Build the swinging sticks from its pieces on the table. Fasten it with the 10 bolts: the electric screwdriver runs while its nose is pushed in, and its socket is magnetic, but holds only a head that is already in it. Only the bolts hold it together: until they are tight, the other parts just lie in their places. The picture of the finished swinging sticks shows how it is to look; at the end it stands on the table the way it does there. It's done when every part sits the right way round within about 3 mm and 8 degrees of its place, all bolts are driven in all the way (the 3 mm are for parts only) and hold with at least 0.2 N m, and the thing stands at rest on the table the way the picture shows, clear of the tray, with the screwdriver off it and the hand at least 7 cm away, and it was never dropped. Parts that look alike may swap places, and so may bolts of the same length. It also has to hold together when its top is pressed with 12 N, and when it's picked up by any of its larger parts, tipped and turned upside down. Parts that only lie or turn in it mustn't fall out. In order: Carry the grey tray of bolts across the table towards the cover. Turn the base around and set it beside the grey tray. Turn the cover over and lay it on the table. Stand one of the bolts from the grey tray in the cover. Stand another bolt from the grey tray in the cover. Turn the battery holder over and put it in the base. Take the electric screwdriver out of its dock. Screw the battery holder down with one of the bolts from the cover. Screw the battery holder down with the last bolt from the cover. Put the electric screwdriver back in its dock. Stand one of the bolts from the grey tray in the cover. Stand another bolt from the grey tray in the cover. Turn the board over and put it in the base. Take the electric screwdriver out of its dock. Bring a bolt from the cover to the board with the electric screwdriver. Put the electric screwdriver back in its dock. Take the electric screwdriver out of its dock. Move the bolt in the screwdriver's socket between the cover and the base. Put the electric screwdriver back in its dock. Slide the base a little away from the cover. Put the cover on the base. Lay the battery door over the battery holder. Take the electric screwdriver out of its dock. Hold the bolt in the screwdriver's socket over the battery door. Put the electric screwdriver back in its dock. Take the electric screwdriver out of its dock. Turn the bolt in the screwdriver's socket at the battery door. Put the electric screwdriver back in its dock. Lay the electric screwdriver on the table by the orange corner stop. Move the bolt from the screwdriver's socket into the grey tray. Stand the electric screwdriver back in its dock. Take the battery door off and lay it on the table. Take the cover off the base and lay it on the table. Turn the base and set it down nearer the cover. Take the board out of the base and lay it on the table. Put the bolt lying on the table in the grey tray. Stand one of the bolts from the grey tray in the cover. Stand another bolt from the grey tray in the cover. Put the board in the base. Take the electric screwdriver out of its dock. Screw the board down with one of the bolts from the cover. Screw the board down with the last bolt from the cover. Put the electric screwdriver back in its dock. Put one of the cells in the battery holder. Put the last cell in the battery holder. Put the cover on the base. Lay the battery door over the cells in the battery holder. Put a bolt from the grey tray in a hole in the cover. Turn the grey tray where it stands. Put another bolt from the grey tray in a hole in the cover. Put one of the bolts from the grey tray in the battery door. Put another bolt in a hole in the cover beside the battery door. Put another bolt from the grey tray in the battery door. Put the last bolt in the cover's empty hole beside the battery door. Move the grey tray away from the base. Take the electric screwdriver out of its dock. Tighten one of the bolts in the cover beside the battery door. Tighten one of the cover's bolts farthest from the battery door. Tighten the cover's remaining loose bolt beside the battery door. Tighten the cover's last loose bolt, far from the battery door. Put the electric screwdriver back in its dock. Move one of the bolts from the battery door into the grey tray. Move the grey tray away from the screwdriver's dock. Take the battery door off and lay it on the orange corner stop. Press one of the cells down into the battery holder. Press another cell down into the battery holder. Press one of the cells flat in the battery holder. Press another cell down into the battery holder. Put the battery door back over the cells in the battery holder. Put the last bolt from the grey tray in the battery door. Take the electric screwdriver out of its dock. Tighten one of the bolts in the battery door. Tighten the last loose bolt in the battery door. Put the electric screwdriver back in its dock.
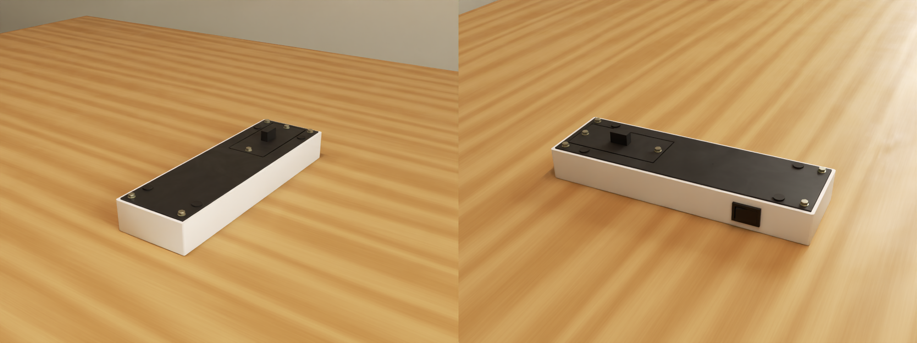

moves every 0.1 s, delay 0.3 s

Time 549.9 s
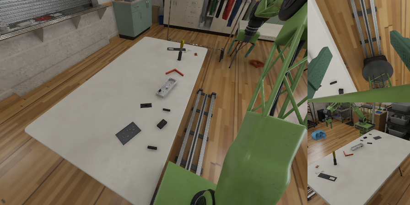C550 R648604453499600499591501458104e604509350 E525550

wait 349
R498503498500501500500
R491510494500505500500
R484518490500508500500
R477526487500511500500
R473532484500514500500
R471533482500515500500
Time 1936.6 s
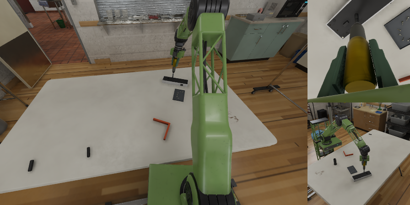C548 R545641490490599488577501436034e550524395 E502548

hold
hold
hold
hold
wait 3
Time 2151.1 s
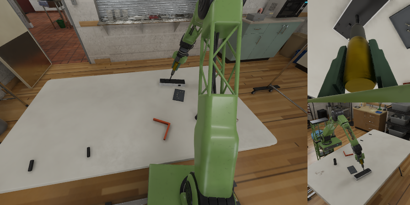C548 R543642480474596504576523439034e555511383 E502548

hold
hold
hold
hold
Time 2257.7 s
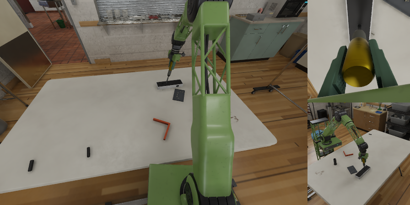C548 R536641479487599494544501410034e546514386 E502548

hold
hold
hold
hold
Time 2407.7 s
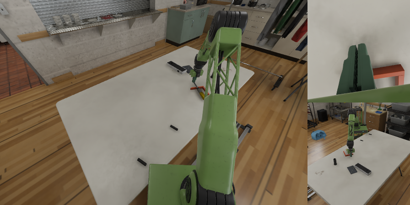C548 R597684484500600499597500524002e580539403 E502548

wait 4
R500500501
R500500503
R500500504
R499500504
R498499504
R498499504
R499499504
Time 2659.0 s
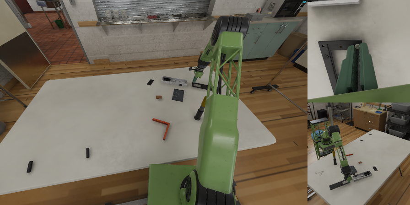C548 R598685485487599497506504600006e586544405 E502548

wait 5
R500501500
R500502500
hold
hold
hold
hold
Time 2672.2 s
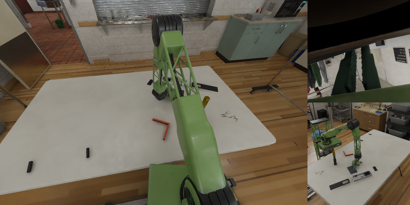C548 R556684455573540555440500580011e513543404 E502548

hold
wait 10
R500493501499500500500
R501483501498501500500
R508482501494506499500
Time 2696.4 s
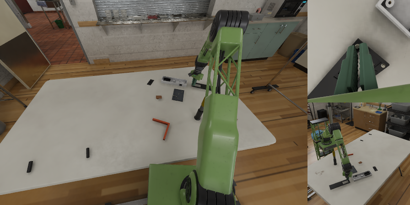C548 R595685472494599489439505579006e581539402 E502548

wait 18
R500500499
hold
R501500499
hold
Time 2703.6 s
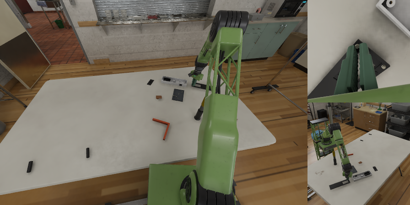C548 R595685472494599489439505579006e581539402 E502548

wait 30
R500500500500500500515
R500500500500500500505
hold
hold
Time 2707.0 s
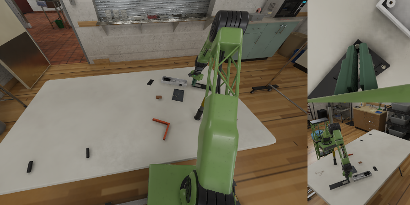C548 R595685472494599489439505579006e581539402 E502548

R500497500
R500485500
R500476498500503499500
R502479495501512498500
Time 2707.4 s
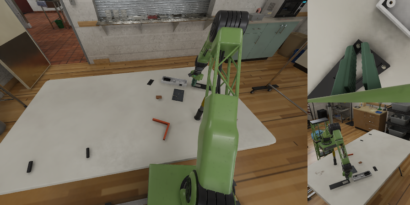C548 R595685472494599489439505579011e581539402 E502548

R505488492501521497500
R507492489502525497500
R507493487502527497516
R507495487502528497500
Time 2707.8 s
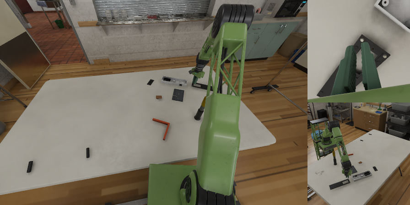C548 R595677471495599490450505586011e580533399 E502548

R507497488503528497517
R507495488503528498500
R507495489502528498506
R506495489502528499500
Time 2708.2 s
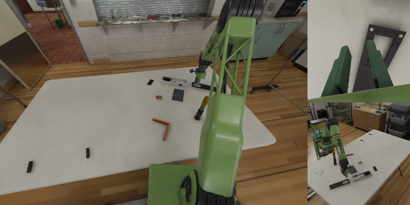C548 R598675465496600496490504599032e582527393 E502548

R505494487503528499506
R506494487503528499500
R506495488503528500506
R506495488503528501500
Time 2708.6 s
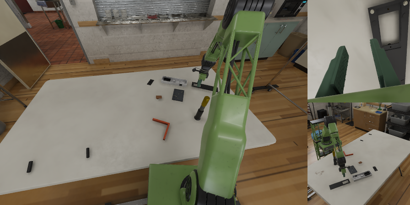C548 R601672460497600501533500594043e584521388 E502548

R505496488503528501506
R506495489503528501500
R507495488503528502505
R507495488503528502500
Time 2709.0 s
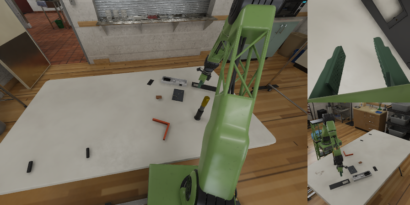C548 R604670454499600507570496571054e585516382 E502548

R507495489503527502508
R506495489503526503500
R505495490503522503500
R504496493502516502500
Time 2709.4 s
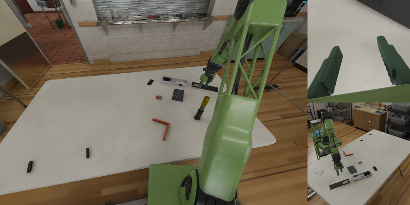C548 R607668449500599512594496534065e586511377 E502548

R503498496501510501500
R501500497501505501500
R500500498501502500500
hold
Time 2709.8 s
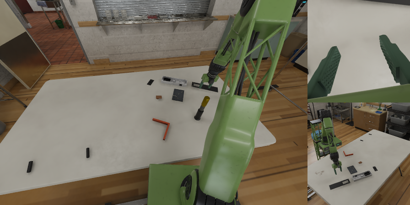C548 R609666446500599516600499504068e588508373 E502548

R500500501
hold
hold
hold
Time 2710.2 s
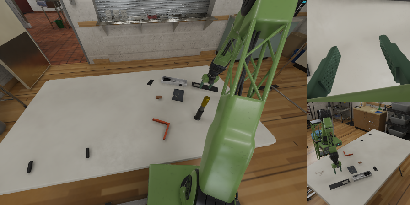C548 R609666445500599517600499501068e588507373 E502548

hold
B500502500
B499508500
B496517500
B494526500
B494535499
B492542499
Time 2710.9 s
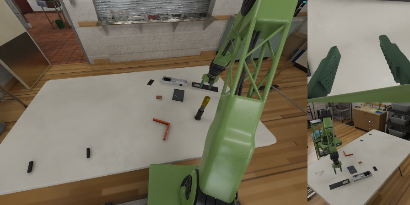C548 R609666445500599517600499501068e587507373 E502548

B490548499
B489553499
B488558499
B488561499
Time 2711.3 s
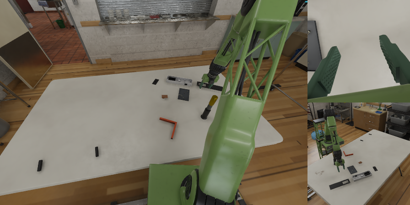C548 R609666445500599517600499501068e588507372 E502548

B487563500
B487563500
B487563499
B487561499
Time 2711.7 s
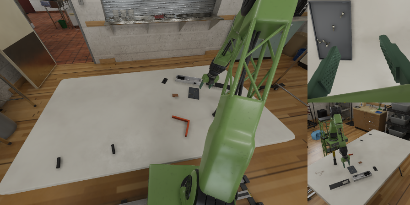C548 R609666445500599517600499501068e588507373 E502548

B488558499
B489553499
B490548499
B491542499
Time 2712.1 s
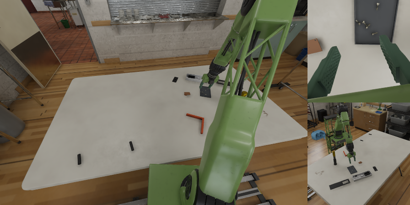C548 R609666445501599517600499501068e588507373 E502548

B493535500
B495527500
B496518500
B498509500
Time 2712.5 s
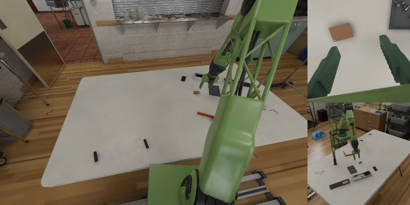C548 R609666445501599517600499501068e588507373 E502548

hold
hold
hold
hold
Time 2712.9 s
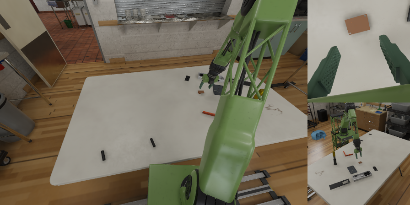C548 R609666445501599517600499501068e588507373 E502548

hold
hold
hold
hold
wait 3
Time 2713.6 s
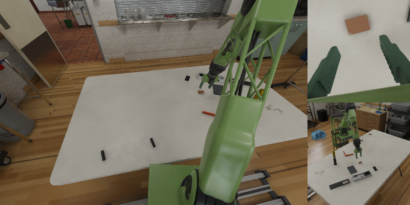C548 R609666445500599517600499501068e588507373 E502548

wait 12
R500508505
R500519511
R500527516499499500500
R500528516
R500524514
R500518508
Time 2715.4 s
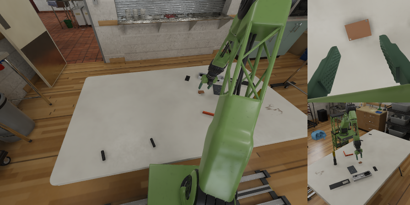C548 R609672449500599517600499502068e588510376 E502548

R501513504
R501512503500500500500
R501510502
R500507501
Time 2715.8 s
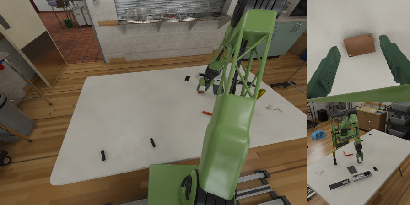C548 R609681454500599516600499502068e590519384 E502548

hold
R500501500
R500500500500500500479
hold
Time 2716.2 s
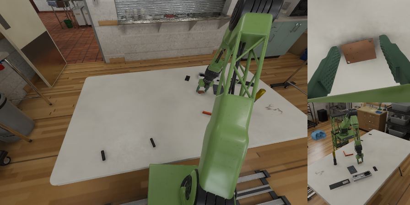C548 R609685454500599516600499502068e591523387 E502548

hold
hold
hold
R500500500500500500495
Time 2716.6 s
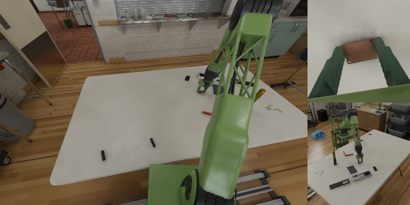C548 R609685455500599516600499502052e591523387 E502548

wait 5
R500498500
R501488500
R500478501
R493474506500501500500
R484478513500503500500
R473487521500505500500
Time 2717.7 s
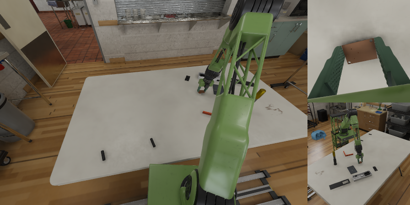C548 R610683454500599516600499502052e590521386 E502548

R465495528500506500500
R461500531500506500500
R462500531500506500500
R462499531501506500500
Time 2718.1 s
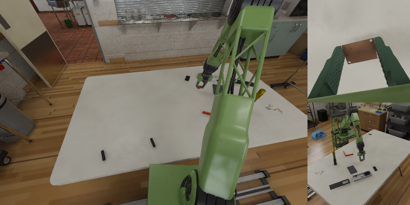C548 R603674460501599516600500498052e584517384 E502548

R461498530501506500500
R461498530501506500500
R461499531501506500500
R464500530501505500500
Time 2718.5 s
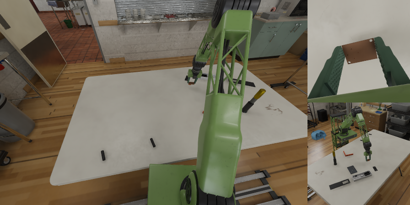C548 R585674474502599515599500488052e571521390 E502548

R469500526500505500500
R478501519500504501500
R485500512501502501500
R492499506
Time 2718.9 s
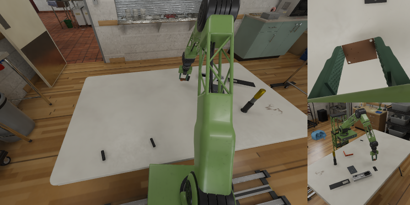C548 R568673487504599516598499480052e560526397 E502548

R497500503
R500500501
R500500500
hold
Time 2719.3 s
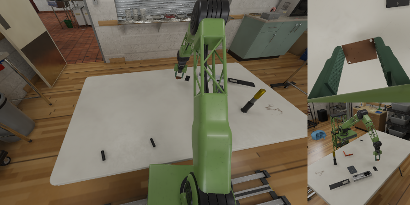C548 R561673493504599516597500476052e555530399 E502548

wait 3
B500498500
B501493500
B503484500
B505475500
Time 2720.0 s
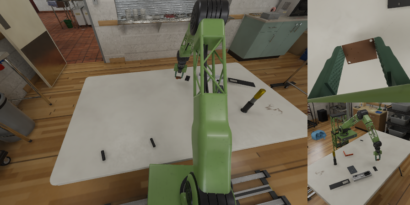C548 R561673494504599516597501476052e555530399 E502548

B508467501
B509459501
B509452501
B511447501
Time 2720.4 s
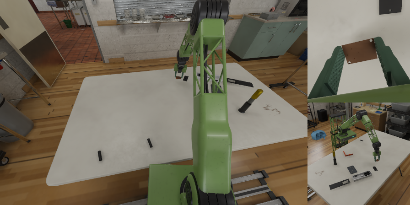C548 R561673494504599516597500476052e555530399 E502548

B512443501
B512440501
B513438501
B514437501
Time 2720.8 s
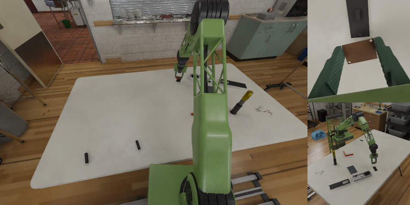C548 R561673494504599516597501476052e555530399 E502548

B513437501
B512438501
B512441501
B511445501
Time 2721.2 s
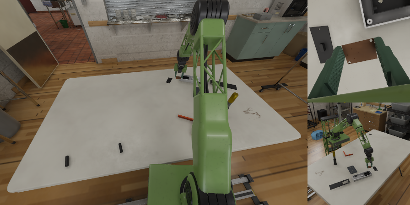C548 R561673493504599516597501476052e555530399 E502548

B510450500
B509456500
B507464501
B506471501
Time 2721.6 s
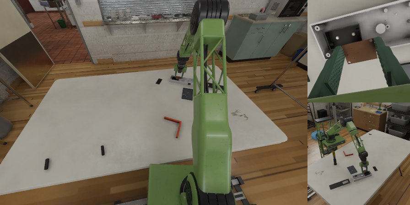C548 R561673493503599516597501476052e555530399 E502548

B504479500
B502488500
hold
hold
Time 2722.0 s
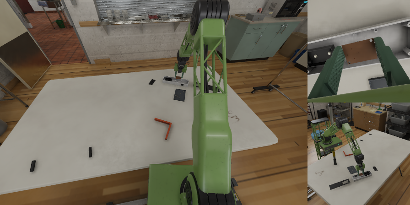C548 R561673494503599516597501476052e555530399 E502548

hold
hold
hold
hold
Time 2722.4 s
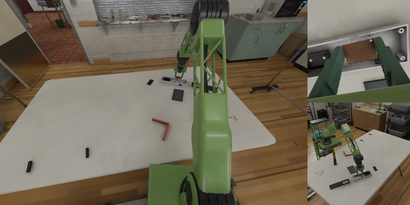C548 R561673494504599516597500476052e555530399 E502548

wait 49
R500504499
R500511499
R500514499500501499500
R500512500
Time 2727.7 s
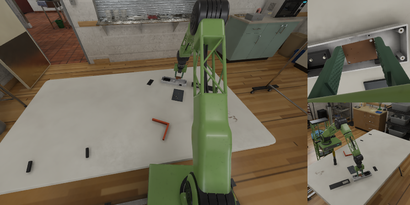C548 R561673494504599516597501476052e555530399 E502548

R500507500
R500503499
R500501499
hold
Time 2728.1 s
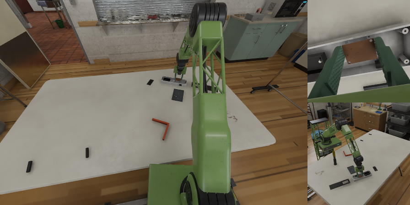C548 R561679493505599516597500475052e555533401 E502548

hold
hold
hold
hold
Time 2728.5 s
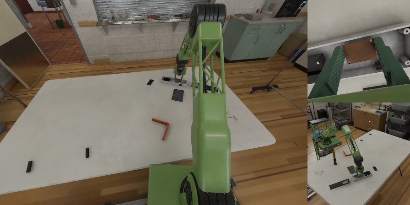C548 R561680493505599516597500475052e555533402 E502548

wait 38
R500501500
R500503500
R500504500
R500504499
R499505500
R498505501
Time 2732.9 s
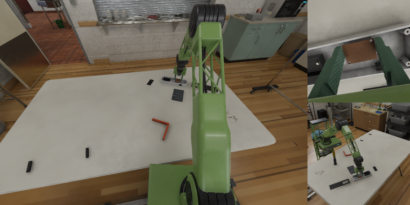C548 R561681493505599516597500475052e555534402 E502548

R499505501
R500504500
R501505500
R501505500
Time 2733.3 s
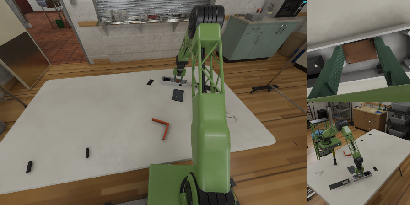C548 R560683493505599516597500475052e554535403 E502548

hold
hold
hold
hold
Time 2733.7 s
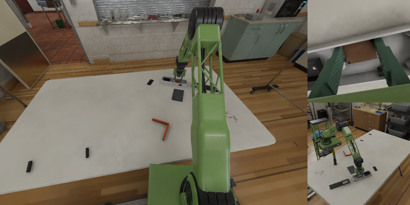C548 R560684493504599516597500475052e555536404 E502548

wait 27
R501501500500500500515
R501501500500500500506
hold
hold
R499499500
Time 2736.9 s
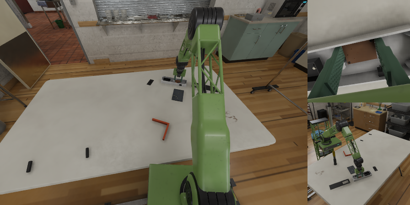C548 R561685493504599516597500475058e555536404 E502548

R499489499
R500476498
R502470488499500500500
R504471477498499500500
